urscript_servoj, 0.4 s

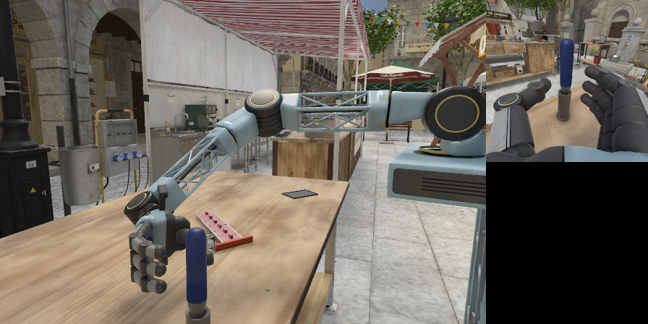R joints -8 87 55 74 23 75 -34, 441 621 918, -86 51 -2, 51 86 1, 59, tips 0 -42 176, 30 40 178, 0 40 178, -30 40 178. Torso joints 522. Base. Camera 82 1012 1177, 51 -84 -16, -86 -52 0
servoj([-0.1354, 1.5247, 0.9671, 1.2946, 0.3931, 1.3016, -0.5904])
rq_move(156)
set_thumb([0.000, -0.042, 0.176])
set_index([0.030, 0.040, 0.178])
set_middle([0.000, 0.040, 0.178])
set_ring([-0.030, 0.040, 0.178])
set_torso([0.522])
set_base([0.000, 0.000, 0.0000])

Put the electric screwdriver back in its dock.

halt
